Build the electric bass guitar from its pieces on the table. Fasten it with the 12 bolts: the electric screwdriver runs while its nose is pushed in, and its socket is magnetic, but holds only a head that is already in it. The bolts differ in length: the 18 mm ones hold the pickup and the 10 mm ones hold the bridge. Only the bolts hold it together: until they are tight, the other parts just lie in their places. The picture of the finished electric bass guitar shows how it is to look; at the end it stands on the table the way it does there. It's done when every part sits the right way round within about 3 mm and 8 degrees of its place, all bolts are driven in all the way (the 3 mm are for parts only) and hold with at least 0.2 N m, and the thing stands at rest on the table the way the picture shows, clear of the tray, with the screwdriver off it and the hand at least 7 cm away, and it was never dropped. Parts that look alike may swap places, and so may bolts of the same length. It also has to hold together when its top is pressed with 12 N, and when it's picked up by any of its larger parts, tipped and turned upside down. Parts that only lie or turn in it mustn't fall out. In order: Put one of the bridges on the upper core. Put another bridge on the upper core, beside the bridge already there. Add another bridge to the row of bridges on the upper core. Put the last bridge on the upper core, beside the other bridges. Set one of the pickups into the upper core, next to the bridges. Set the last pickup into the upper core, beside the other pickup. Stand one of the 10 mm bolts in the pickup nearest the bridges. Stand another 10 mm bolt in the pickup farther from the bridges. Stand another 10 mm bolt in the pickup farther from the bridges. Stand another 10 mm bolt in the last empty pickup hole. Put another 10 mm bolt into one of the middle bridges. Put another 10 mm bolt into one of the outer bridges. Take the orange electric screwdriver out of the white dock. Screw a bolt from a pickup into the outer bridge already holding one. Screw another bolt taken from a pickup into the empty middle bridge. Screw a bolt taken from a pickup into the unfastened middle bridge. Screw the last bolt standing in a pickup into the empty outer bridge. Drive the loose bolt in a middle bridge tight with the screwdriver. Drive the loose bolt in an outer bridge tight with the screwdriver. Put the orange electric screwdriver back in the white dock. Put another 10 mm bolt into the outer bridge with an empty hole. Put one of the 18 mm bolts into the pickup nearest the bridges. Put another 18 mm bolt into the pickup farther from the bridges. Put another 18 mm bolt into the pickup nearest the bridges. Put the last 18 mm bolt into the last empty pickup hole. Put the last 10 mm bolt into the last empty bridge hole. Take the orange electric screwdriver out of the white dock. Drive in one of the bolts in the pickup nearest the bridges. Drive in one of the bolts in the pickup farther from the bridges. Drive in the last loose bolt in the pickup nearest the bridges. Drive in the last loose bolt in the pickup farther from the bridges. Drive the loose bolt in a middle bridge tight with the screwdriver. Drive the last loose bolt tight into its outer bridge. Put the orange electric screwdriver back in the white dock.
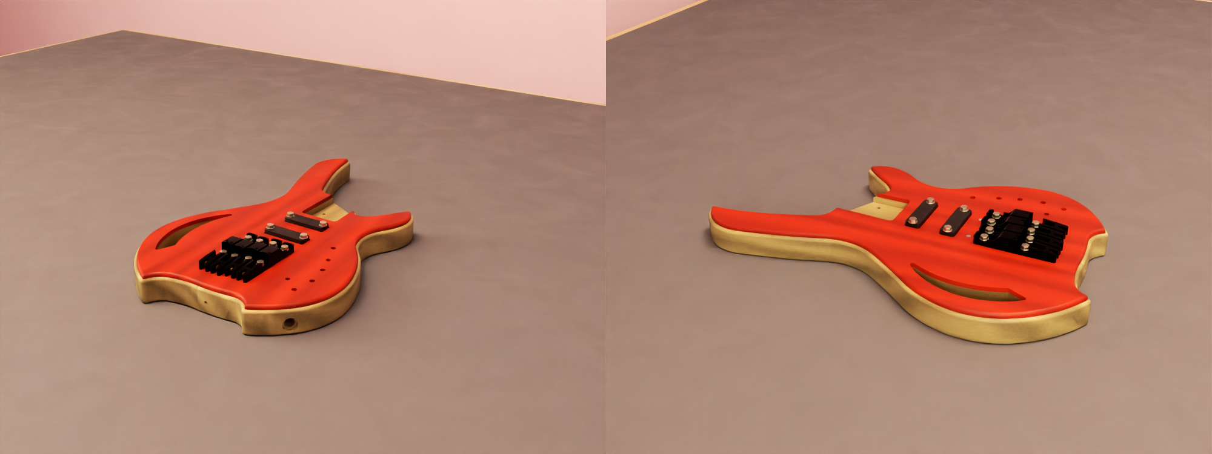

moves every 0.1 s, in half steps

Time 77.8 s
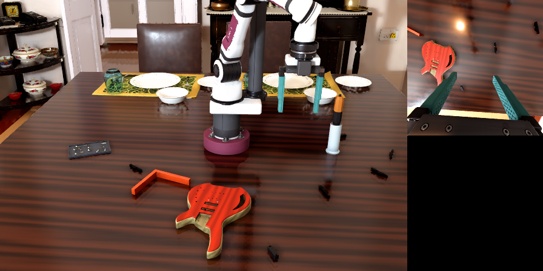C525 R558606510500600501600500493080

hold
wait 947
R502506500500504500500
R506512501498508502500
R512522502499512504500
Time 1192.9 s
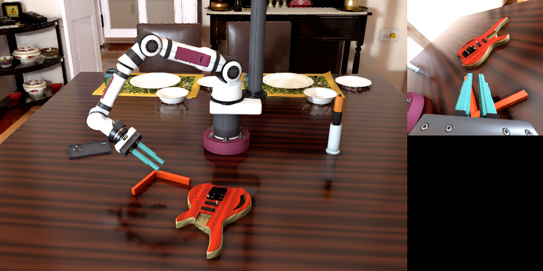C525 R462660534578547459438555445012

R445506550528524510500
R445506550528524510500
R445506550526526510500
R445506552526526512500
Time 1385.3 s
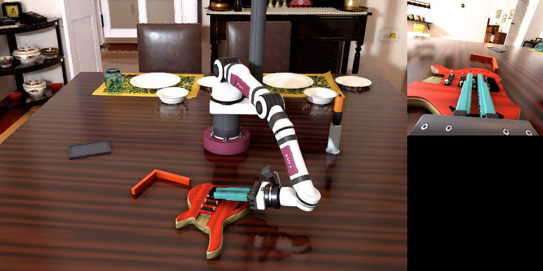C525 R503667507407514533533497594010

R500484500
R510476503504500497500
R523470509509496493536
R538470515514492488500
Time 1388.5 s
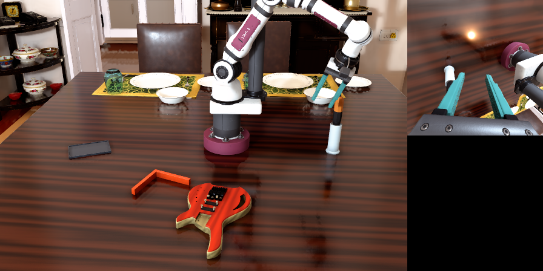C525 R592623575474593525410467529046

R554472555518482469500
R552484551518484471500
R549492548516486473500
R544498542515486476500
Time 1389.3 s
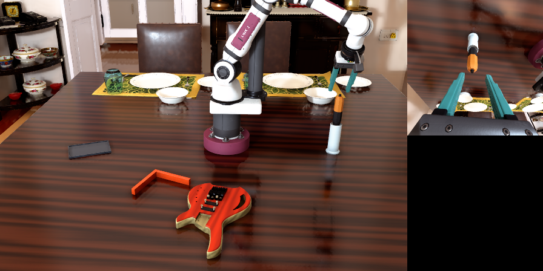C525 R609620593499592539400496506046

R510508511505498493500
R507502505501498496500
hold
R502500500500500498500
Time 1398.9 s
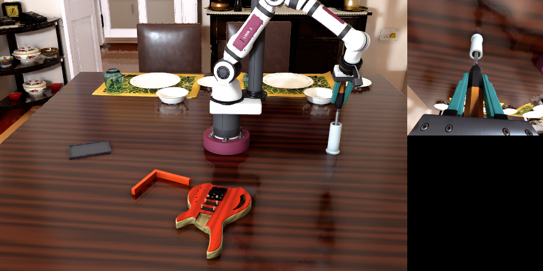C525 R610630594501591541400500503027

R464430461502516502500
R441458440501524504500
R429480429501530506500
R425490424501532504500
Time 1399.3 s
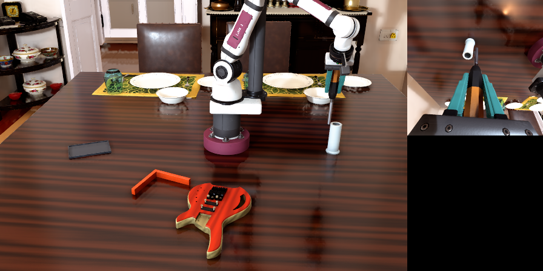C525 R602618585507591541401500517027

R422494422501532504500
R421496424501532504500
R420498422499532504500
R422500422499532504500
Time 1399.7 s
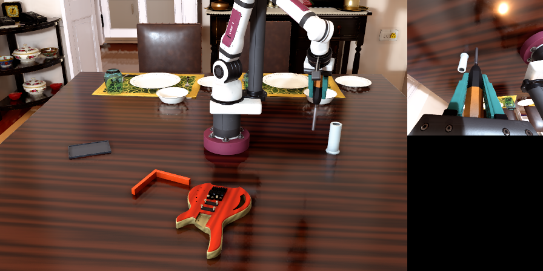C525 R584617567517590539410498543027

R423502424499532504500
R423500426499532504500
R421500426498532502500
R421500424498532502500
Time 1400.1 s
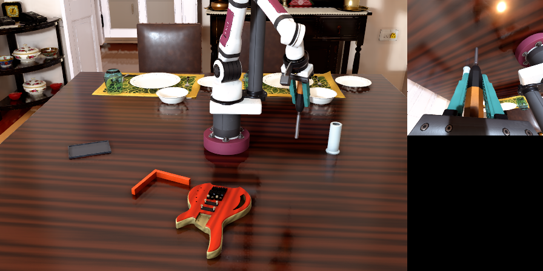C525 R568616552525591535422497563027

R418502423498534502500
R416502423498534502500
R415502425496534503500
R413500426496534503500
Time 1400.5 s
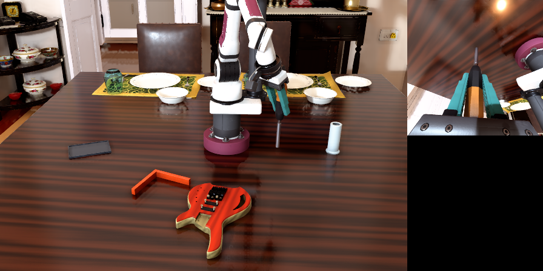C525 R551617536532591527440498580027

R413500428496534503500
R415502427498534502500
R415508427498534500500
R415514427498532500500
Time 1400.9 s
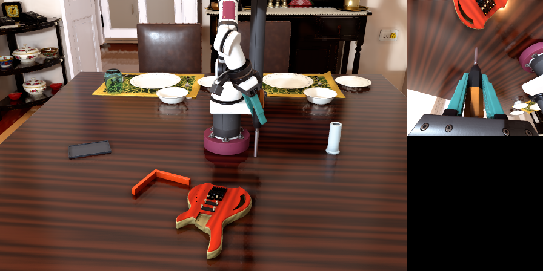C525 R533617521538591518460498592027

R417520429496532501500
R424528434498530502500
R431534441498526500500
R443542452498522500500
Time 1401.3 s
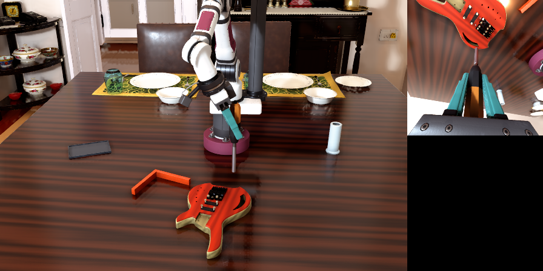C525 R518622507541591509480499598027

R457544466498516500500
R471544478498510502500
R482540488498506502500
R491530495500504500500
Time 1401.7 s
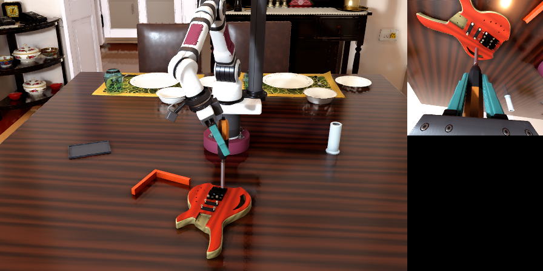C525 R511631502541591505488499599027

R496520499500502500500
hold
hold
hold
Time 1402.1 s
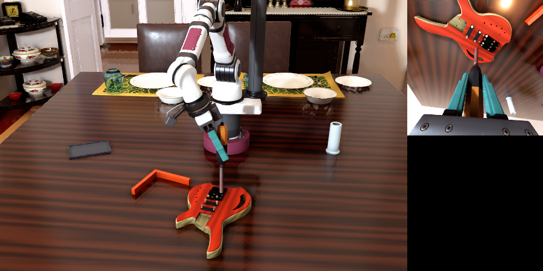C525 R510634502541591505489499599027

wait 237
R498500500
R498504498
R493510495
R488514490
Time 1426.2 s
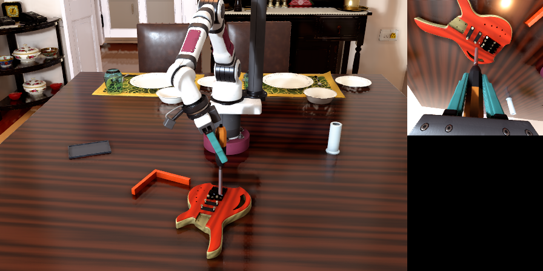C525 R509636501541591505489499599027

R484514488
R489514492
R493512495
R496508499
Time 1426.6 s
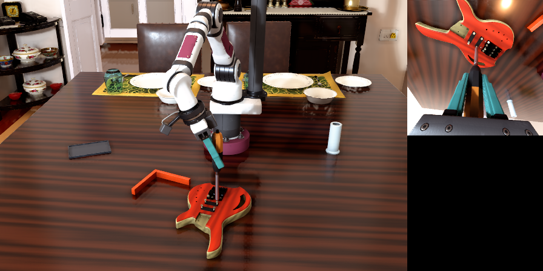C525 R507639499541591505489499599027

R498506500
R500506500
R500506500
R500508500
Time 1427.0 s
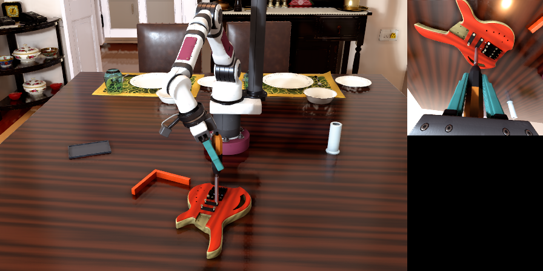C525 R507640499541591505489500599027

R500508500
R502512500
R502512500
hold
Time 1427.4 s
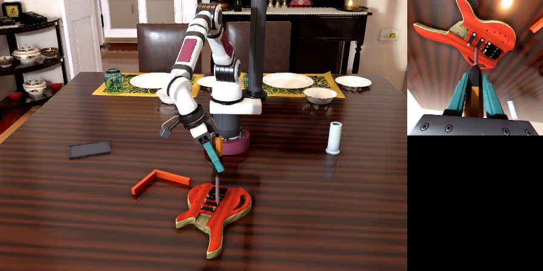C525 R508641499541591505489500599027

hold
R500506502
R500504500
R500500500
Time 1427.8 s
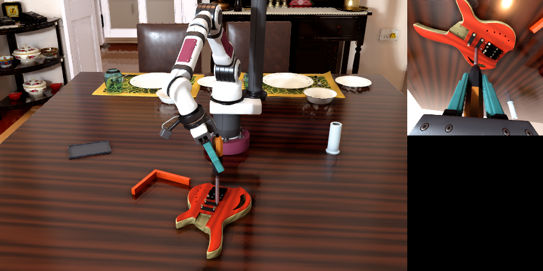C525 R508641499541591505489499599027

R500496500
hold
hold
hold
hold
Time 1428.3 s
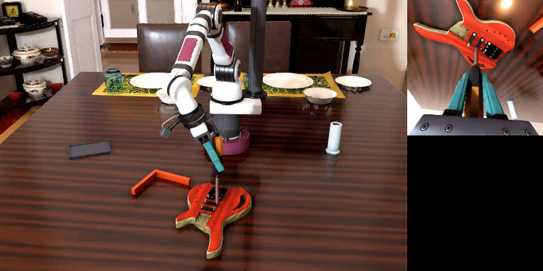C525 R508641499541591505489499599027

hold
hold
hold
hold
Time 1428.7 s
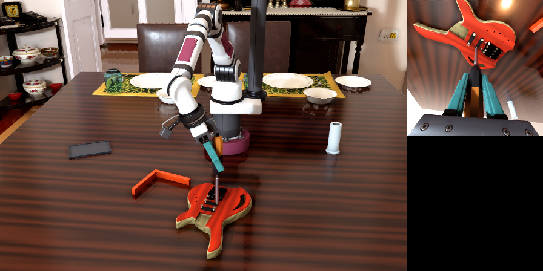C525 R508641499541591505489499599027

hold
hold
hold
hold
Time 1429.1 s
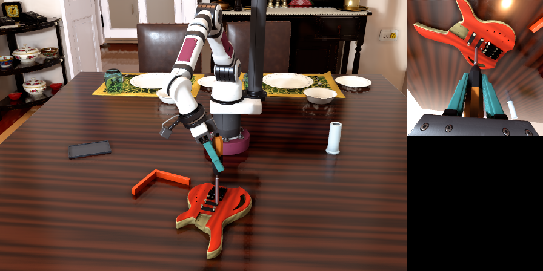C525 R508641499541591505489499599027

hold
hold
hold
hold
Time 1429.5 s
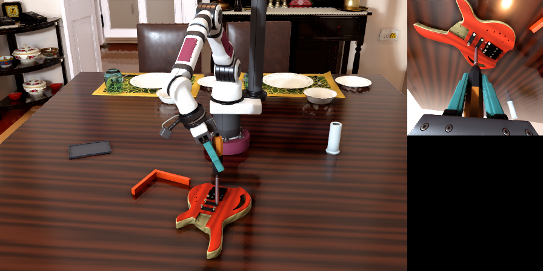C525 R508641499541591505489499599027

hold
hold
hold
hold
hold
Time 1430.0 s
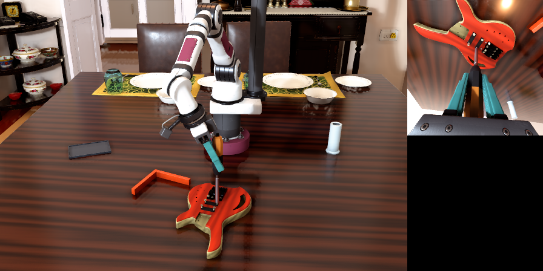C525 R508641499541591505489499599027

hold
hold
hold
hold
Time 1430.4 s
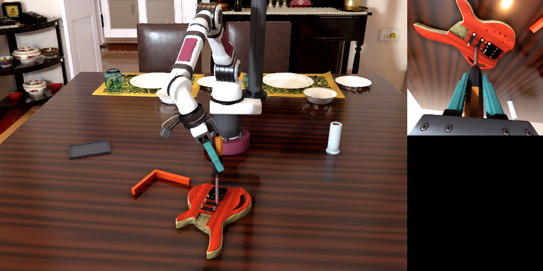C525 R508641499541591505489499599027

hold
hold
hold
hold
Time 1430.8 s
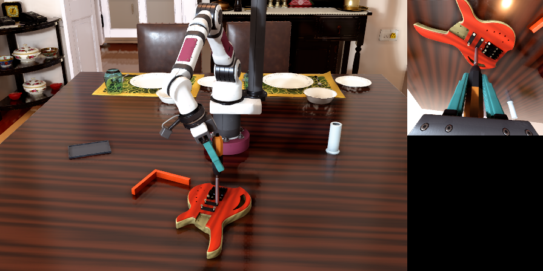C525 R508641499541591505489499599027

hold
hold
R500504498
R500508498
R500512500
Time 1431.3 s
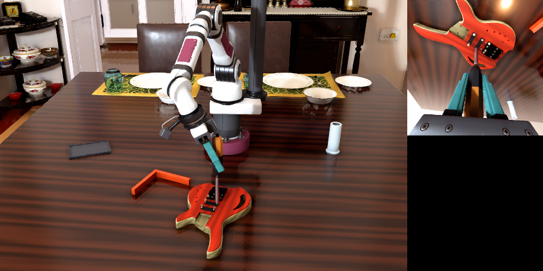C525 R508641499541591506489499599027

R500512500
hold
hold
hold
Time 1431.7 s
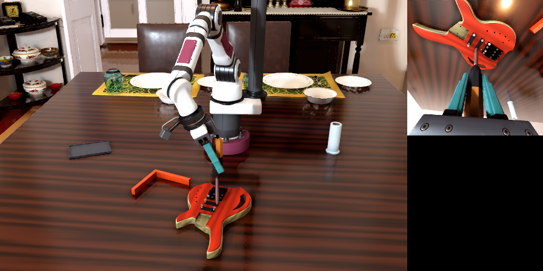C525 R508642499541591505489499599027

hold
R500508500
hold
R500508500
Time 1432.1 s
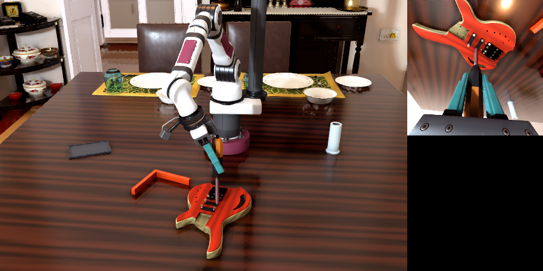C525 R507642499541591505489499599027

hold
hold
hold
hold
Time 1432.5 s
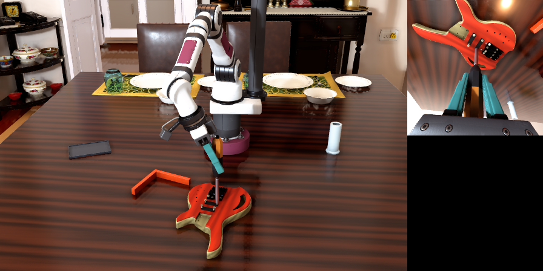C525 R507642499541591505489499599027

hold
R500508500
hold
R500508500
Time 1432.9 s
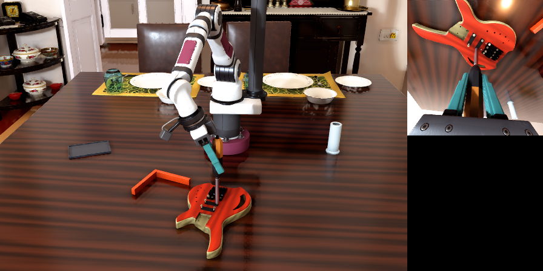C525 R507642499541591505489499599027

hold
hold
hold
R500508500
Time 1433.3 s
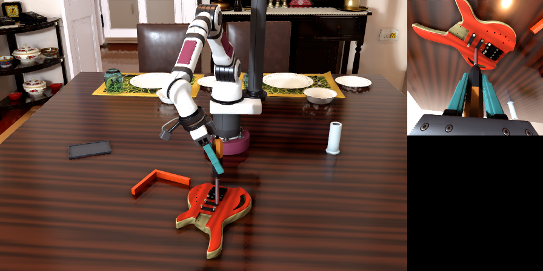C525 R507642499541591505489499599027

hold
R500508500
hold
hold
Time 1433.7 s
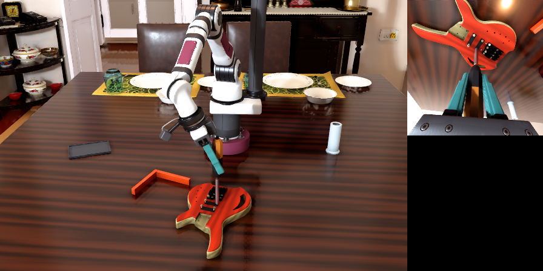C525 R507643499541591505489499599027

hold
R500508500
hold
R500508500
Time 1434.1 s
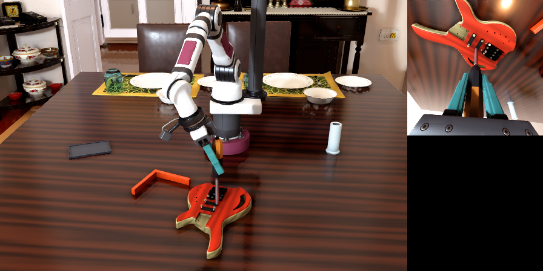C525 R507643499541591505489499599027

hold
hold
hold
hold
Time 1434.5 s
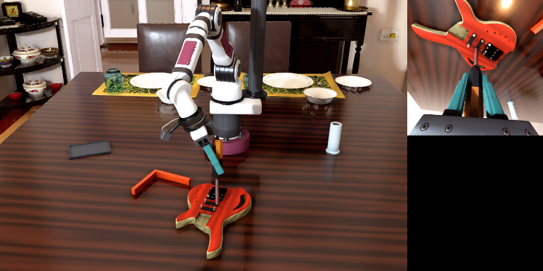C525 R507643499541591505489499599027

hold
R500508500
hold
R500508500
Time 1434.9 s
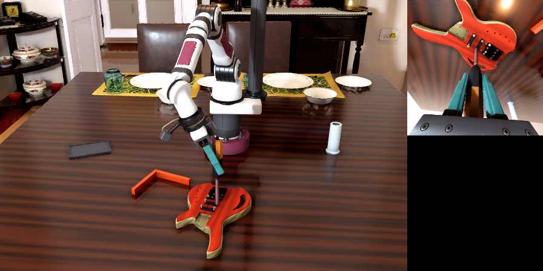C525 R507643499541591505489499599027

hold
hold
hold
R500508500
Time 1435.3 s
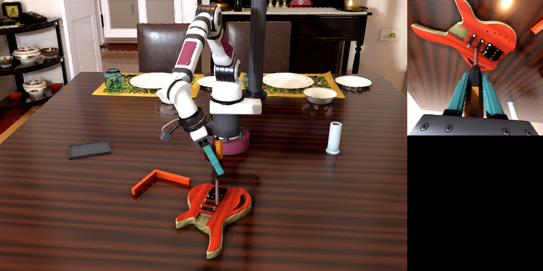C525 R507643499541591505489499599027

hold
hold
hold
hold
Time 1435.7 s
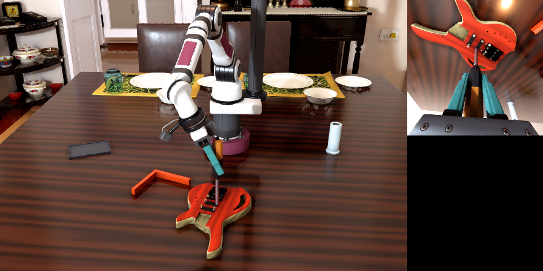C525 R507643499541591505489499599028

R500508500
hold
R500510500
hold
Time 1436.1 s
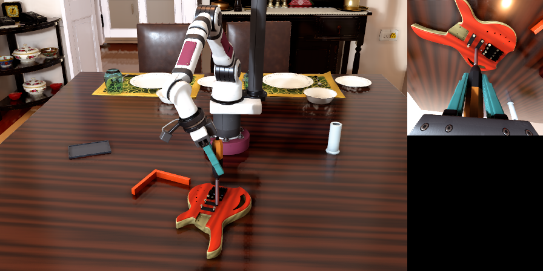C525 R507643499541591505489499599028

hold
hold
hold
hold
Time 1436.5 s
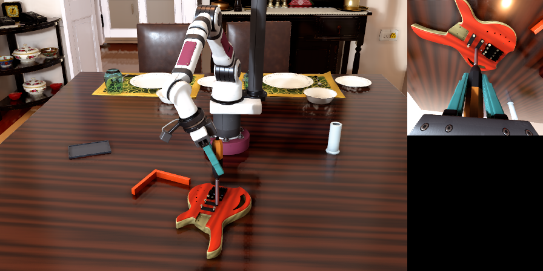C525 R507643499541591505489499599028

R500512500
hold
hold
hold
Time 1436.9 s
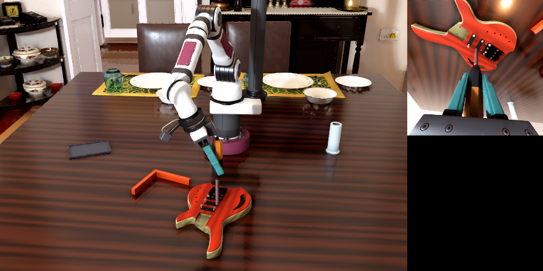C525 R507643499541591505489499599028

hold
hold
hold
hold
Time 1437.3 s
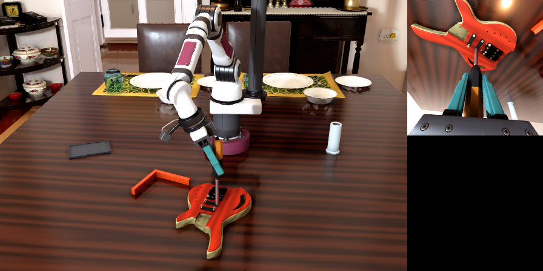C525 R507643499541591505489499599028

hold
hold
hold
hold
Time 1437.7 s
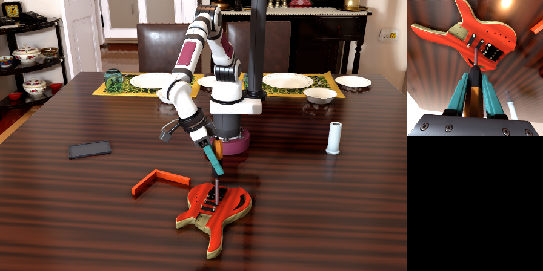C525 R507643499541591505489499599028

hold
hold
hold
hold
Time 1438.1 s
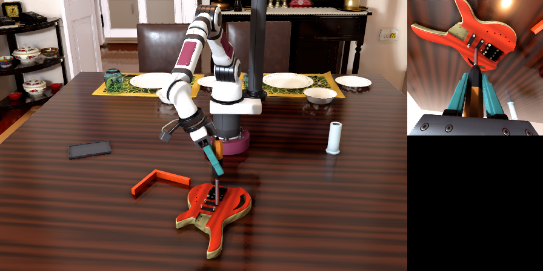C525 R507643499541591505489499599028

hold
hold
hold
hold
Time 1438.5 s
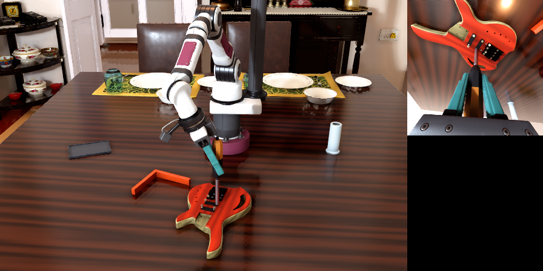C525 R507643499542591505489499599027

hold
hold
hold
hold
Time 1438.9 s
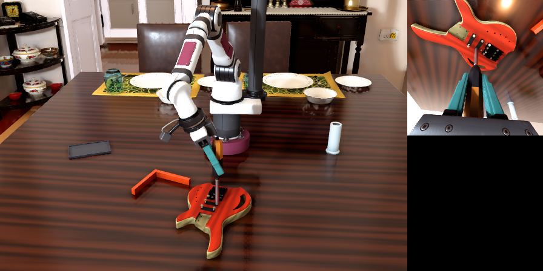C525 R507643499542591505489499599027

hold
hold
hold
hold
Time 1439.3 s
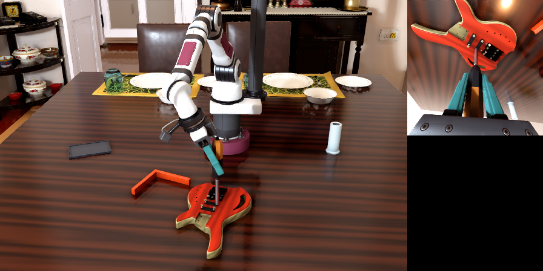C525 R507643499542591505489499599027

hold
hold
hold
hold
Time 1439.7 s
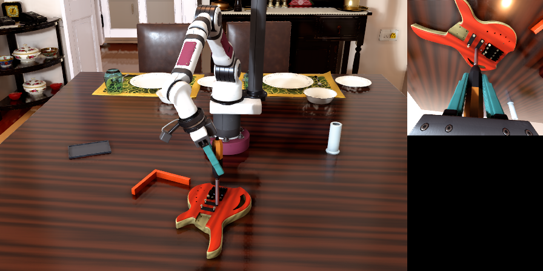C525 R507643499542591505489499599027

R500506500
R500502500
R500500500500496500500
R500498500500494500500
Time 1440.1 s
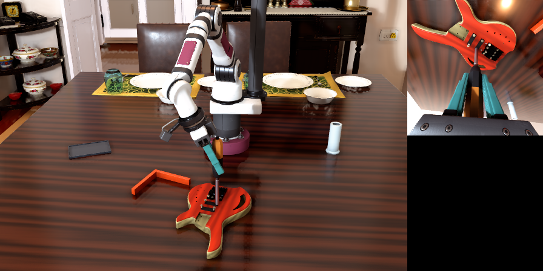C525 R507643499541591506489499599027

R500498500498494500500
R500496500
R500492500
R500488498
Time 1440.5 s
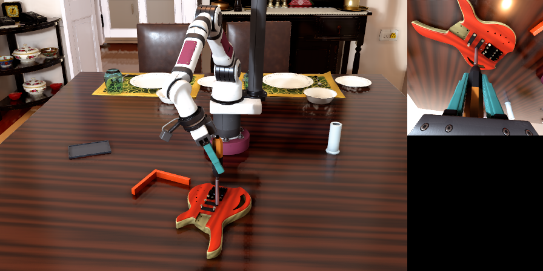C525 R507642499541591507486499599027

R500484498500502500500
R500484500500504500500
R500486500500504500500
R500488500500504500500
